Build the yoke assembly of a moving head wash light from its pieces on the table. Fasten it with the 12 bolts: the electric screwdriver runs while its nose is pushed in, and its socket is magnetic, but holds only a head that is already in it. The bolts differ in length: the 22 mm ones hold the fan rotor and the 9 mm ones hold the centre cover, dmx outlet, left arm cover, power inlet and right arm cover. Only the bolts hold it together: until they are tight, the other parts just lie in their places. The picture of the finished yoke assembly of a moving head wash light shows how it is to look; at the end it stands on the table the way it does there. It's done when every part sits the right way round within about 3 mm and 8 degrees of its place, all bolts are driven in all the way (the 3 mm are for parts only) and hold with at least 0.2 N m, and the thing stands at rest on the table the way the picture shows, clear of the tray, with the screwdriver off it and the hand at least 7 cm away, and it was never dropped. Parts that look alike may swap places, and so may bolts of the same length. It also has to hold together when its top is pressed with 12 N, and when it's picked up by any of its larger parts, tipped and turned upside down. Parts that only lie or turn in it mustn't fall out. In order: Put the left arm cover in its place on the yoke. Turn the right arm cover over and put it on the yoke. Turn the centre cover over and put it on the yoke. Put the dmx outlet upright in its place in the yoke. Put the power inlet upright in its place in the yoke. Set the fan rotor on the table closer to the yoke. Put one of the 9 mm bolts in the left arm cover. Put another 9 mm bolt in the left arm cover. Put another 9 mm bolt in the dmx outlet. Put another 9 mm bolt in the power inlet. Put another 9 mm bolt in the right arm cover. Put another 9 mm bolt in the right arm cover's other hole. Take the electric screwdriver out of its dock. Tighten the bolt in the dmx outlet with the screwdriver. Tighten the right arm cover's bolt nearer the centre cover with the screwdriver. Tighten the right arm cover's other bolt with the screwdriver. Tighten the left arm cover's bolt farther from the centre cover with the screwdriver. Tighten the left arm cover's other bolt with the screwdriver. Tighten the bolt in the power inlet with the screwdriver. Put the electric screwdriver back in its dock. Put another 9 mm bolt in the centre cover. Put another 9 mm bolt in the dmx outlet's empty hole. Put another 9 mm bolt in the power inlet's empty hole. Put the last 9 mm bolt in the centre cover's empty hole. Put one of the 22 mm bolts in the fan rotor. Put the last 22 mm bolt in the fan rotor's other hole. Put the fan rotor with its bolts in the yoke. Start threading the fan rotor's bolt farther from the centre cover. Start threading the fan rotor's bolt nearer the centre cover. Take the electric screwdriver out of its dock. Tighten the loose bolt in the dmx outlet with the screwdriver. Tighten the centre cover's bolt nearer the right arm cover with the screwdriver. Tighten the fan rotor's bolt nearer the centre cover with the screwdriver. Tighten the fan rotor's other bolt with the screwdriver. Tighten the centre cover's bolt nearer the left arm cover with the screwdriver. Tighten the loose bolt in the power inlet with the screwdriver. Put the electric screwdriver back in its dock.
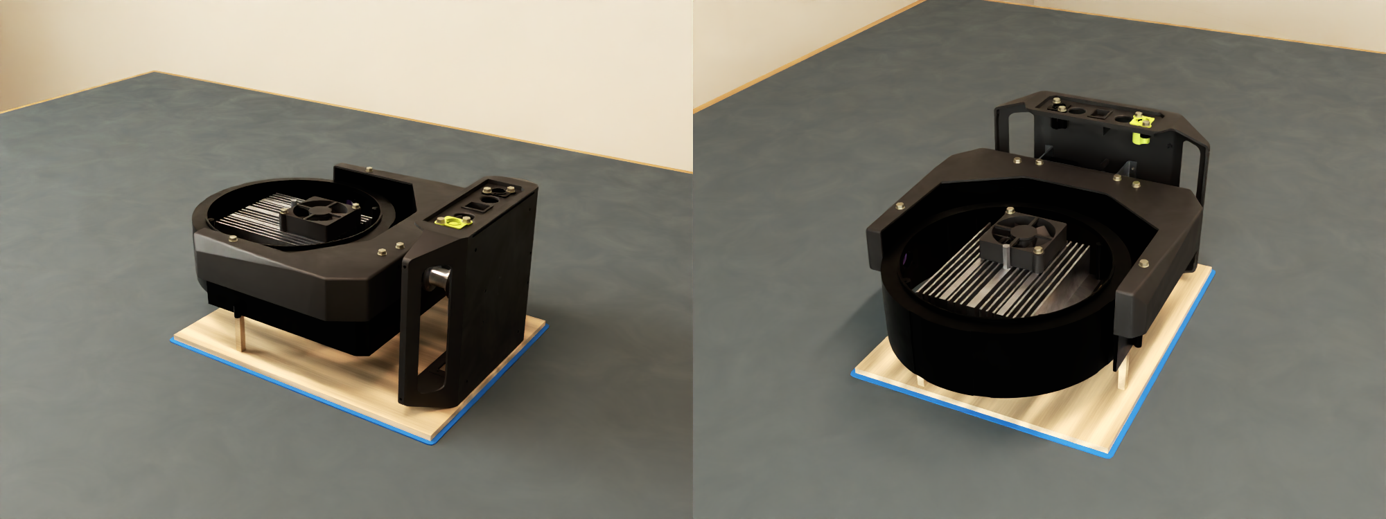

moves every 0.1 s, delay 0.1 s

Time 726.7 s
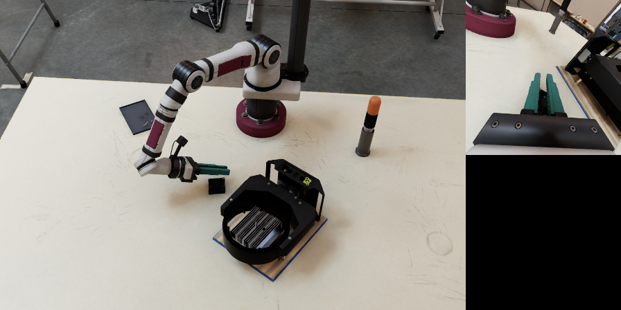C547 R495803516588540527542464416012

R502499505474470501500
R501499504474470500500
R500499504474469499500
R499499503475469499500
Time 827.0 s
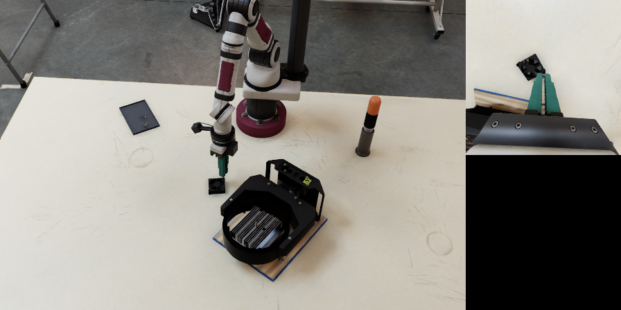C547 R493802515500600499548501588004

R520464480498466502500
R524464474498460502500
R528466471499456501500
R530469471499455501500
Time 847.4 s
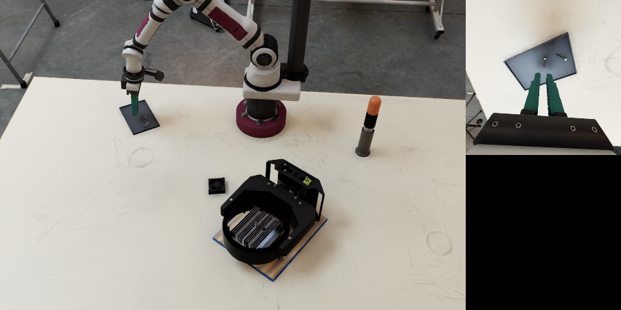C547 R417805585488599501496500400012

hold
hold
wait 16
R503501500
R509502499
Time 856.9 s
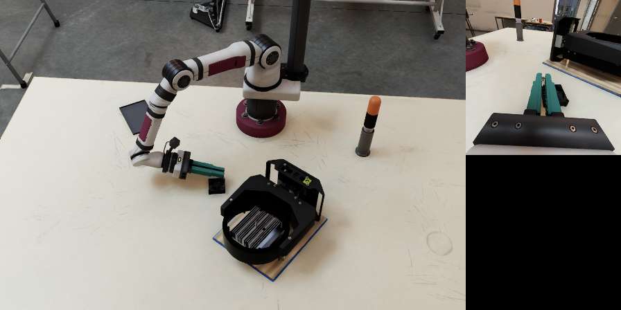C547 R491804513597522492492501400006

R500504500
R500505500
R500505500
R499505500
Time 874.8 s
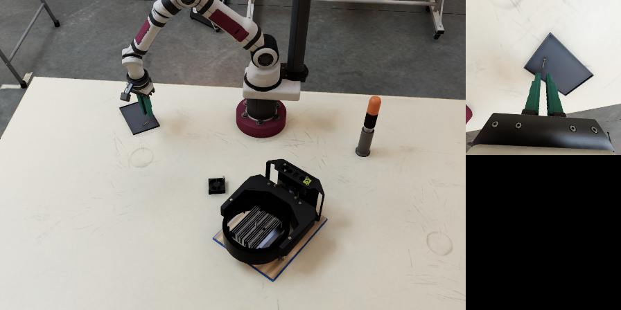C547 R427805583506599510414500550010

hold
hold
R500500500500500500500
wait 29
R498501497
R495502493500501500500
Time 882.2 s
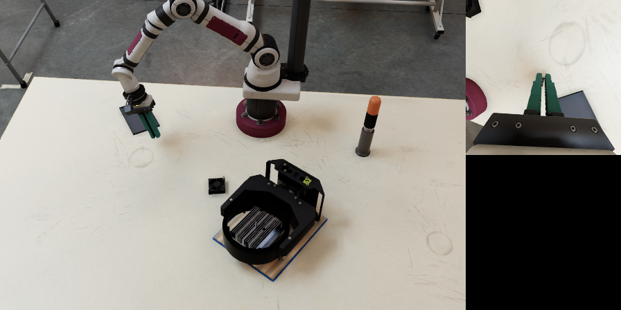C547 R437805553534592482407536511006

R531497457473477488500
R532496458473477488500
R533495459472477487500
R534494461473476487500
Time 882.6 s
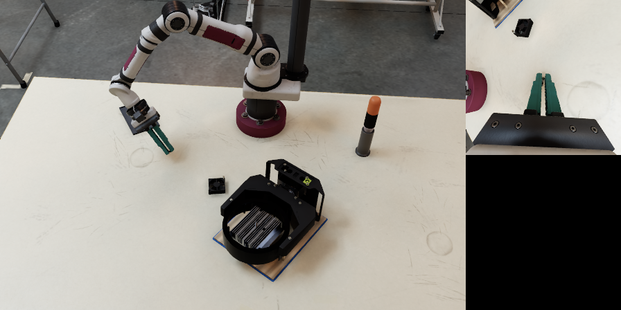C547 R450804535558574466419547464006

R534494463473476488500
R535493464473477488500
R535493464472478488500
R535493464472477489500
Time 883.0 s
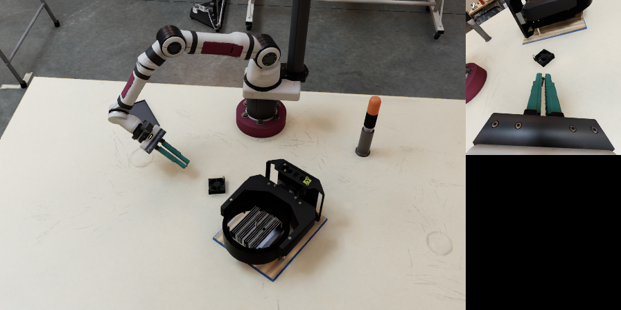C547 R465801519581548467447537424006

R532495467473480491500
R528499471476484492500
R521505479482490494500
R511510490491495497500
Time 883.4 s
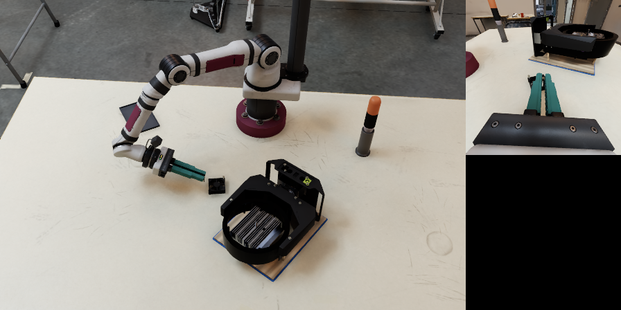C547 R478799504594526480477509403006

R503510497
hold
hold
R500500500
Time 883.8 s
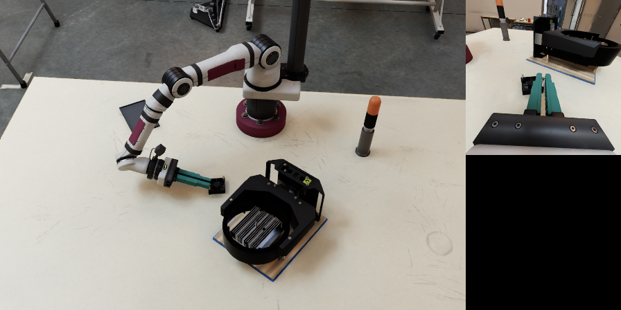C547 R481802502596521482481502402006

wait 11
R500501500
R500502500
R500503500
R500503499
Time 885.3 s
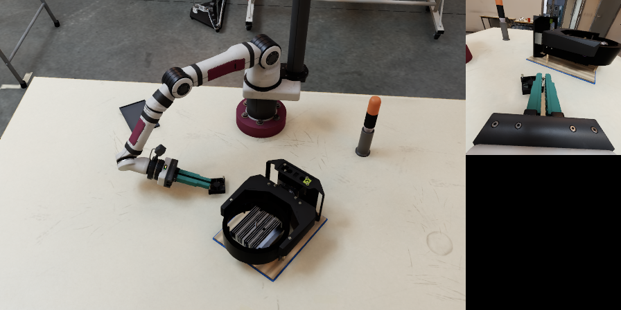C547 R481803502596522482481502402006

R500502499
R500502500
R500502500
R500503500
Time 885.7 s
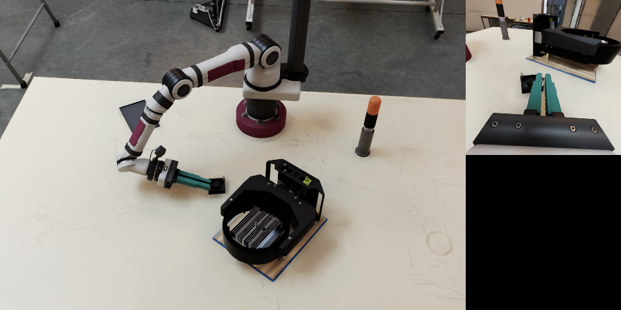C547 R481804502596522482481502402006

R500503500
R500504500
R500505500
R500505500
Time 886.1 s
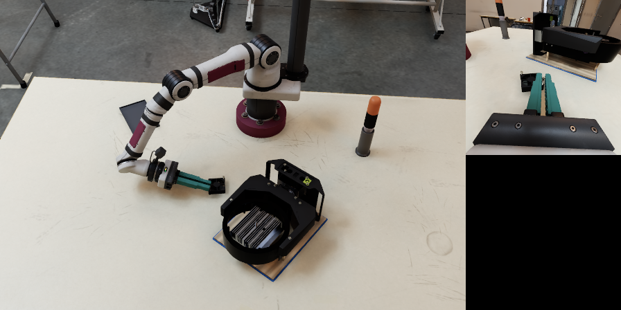C547 R481805502596522482481502402006

R500505500
hold
R500502500
hold
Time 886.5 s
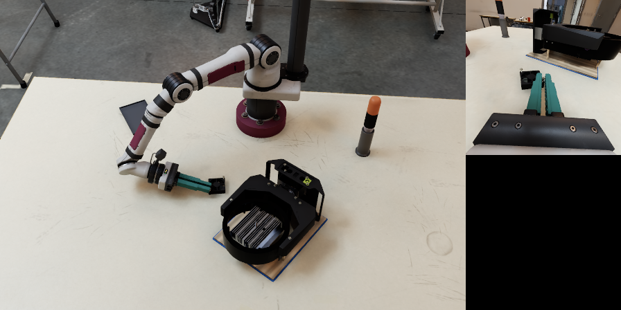C547 R481807502596522482481502402006

hold
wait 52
R500500501499500500514
R500500501499500500506
R500500500
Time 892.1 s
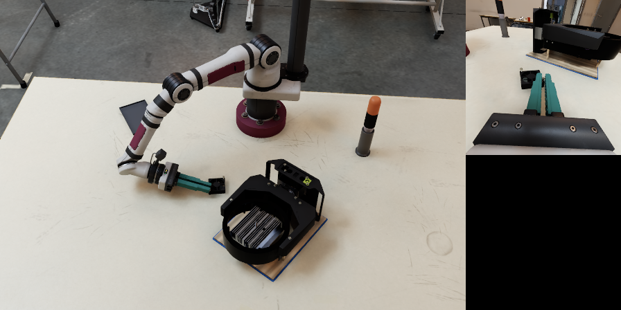C547 R481807502596521482481502402008

hold
hold
R500495500
R500491500501500501500
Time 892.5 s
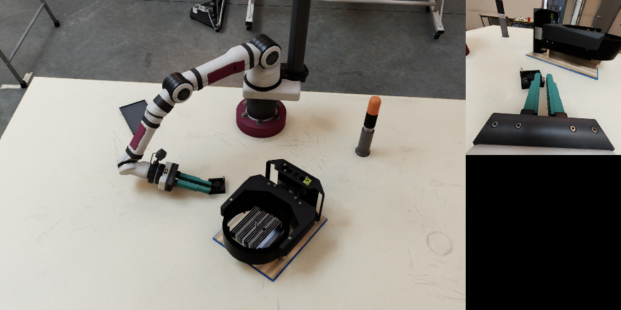C547 R481807502596521482481501402012

R501489502501499506500
R503490504502497512540
R504494505503495519540
R504499505503493524540
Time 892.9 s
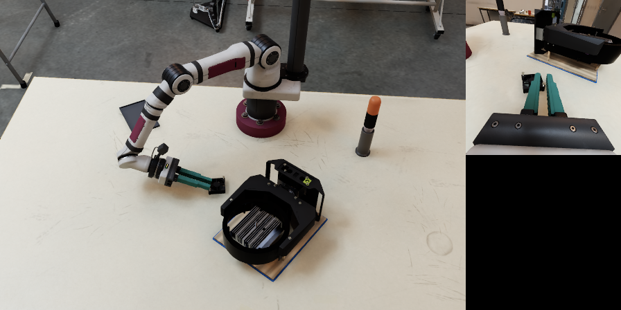C547 R482803502594530484483501402012

R503501505502493527540
R503502505502493527529
R502502505503493528500
R501502505503493528500
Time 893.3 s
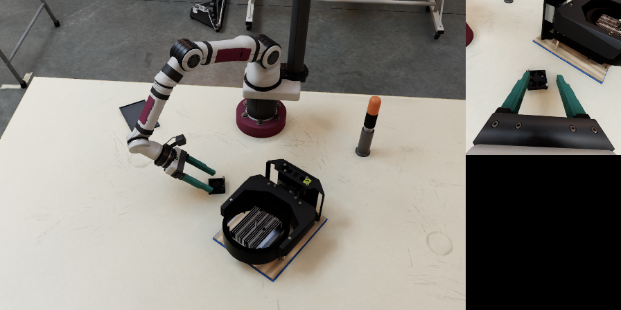C547 R484803504578563493492499400063

R500501504502494527500
R500501505501494527500
R500502504501494526500
R501503503500494524500
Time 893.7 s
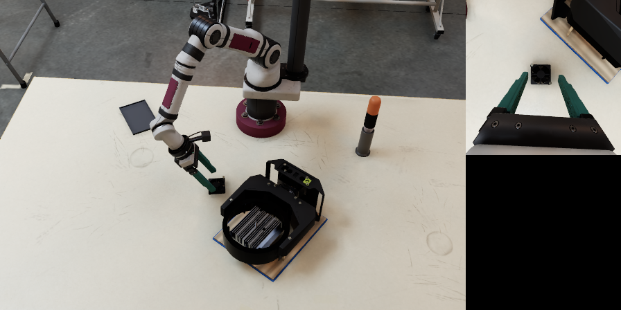C547 R485803506547588500501500400064

R502507502500496515500
R503510501
R502509500
R501504500500500500500
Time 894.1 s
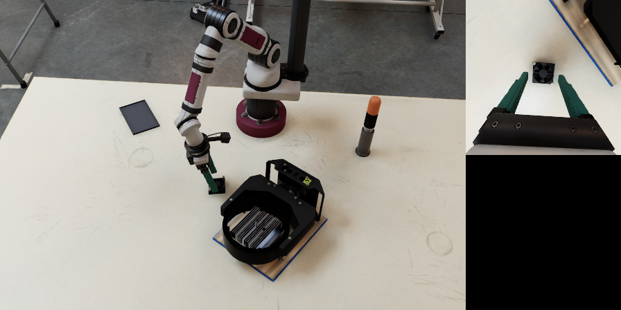C547 R486806507525597502506501400064

hold
hold
hold
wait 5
R500503500
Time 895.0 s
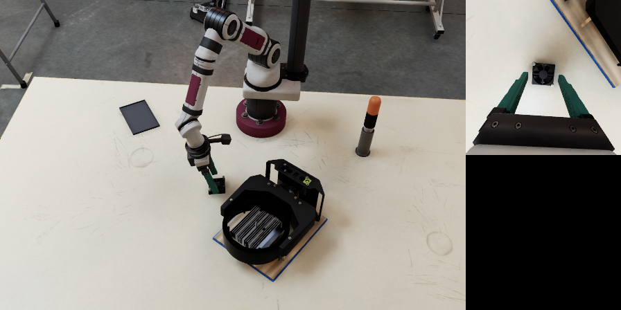C547 R486807507525597502506501400064

R501507500500499500500
R502509500
R502508500
R502506500
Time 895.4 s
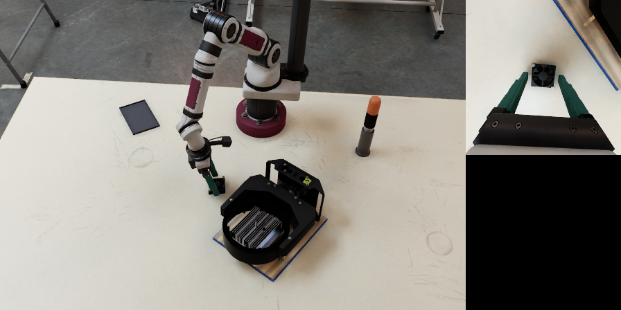C547 R487810507525597503507501400064

R501504500
R501502500
R500501500
hold
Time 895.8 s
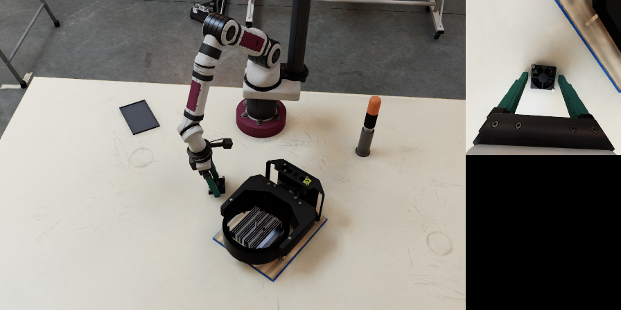C547 R488811507525597503507501400064

R500500500500500500460
R500500500500500500460
R500500500500500500460
R500500500500500500490
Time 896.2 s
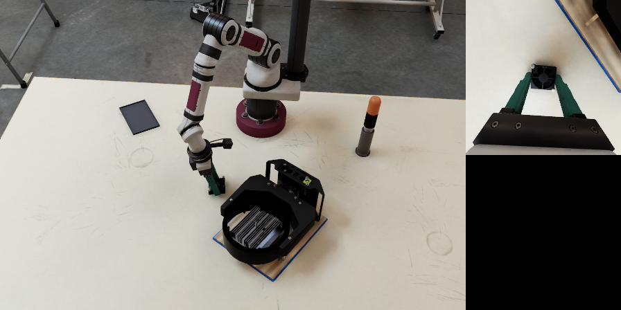C547 R487811507525597503507501400049

R500500500500500500490
R500500500500500500490
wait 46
R500496500
R500489500
R500480498500498500500
R501472494499495500500
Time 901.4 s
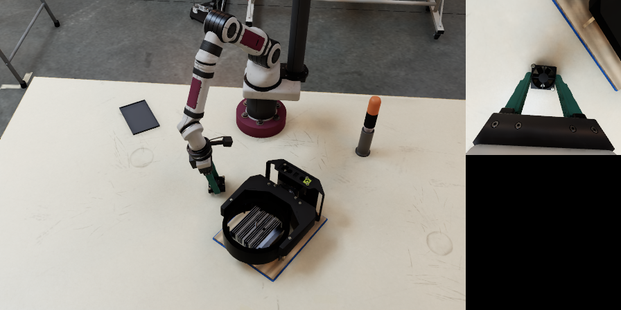C547 R487808507525597502507501400049

R502465489498490501500
R504457483498486501500
R508453480500484500500
R513453479501483499500
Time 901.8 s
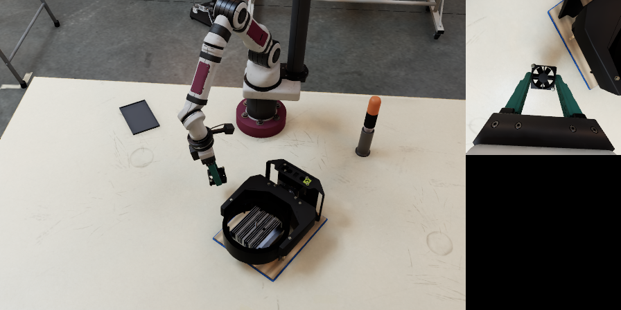C547 R489792502523597504523498403049

R519458476502483498500
R525465471503484497500
R529475466504485496500
R530486461503486496500
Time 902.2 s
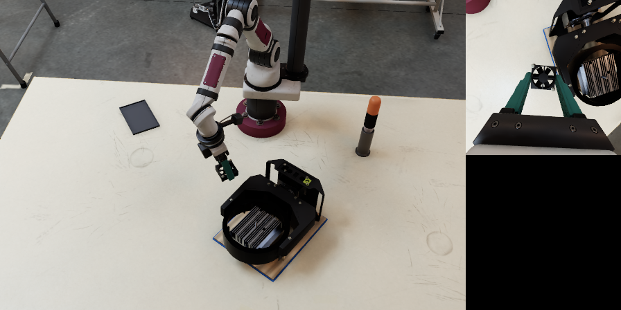C547 R498775491522597513545502411049

R530495458501486497500
R530501456499485499500
R530505457498485500500
R530509460497485501500
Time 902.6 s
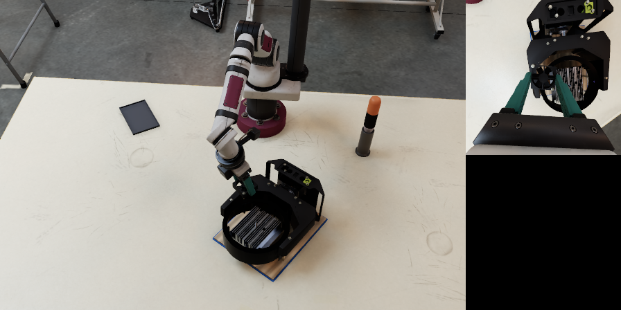C547 R509773476522596520561503421049

R526512467496487501500
R518514477496490500500
R510514486497494500500
R505514494
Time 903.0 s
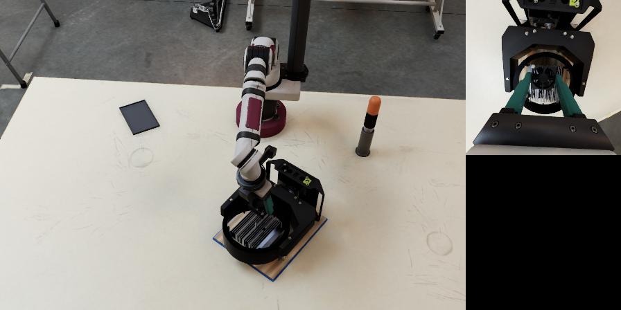C547 R520778462516597520575501434049

R501511498
hold
R500501500
hold
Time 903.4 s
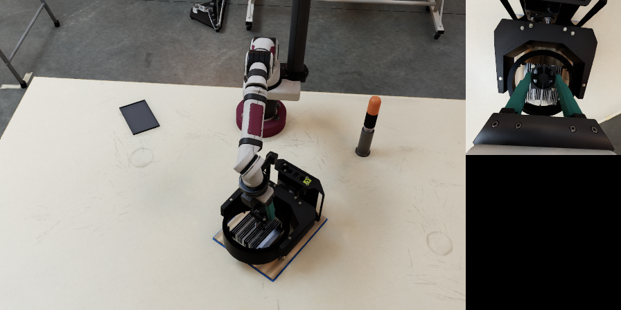C547 R521782461516597520576501435049

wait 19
R500502500
R500504500
R501506500
R501506500
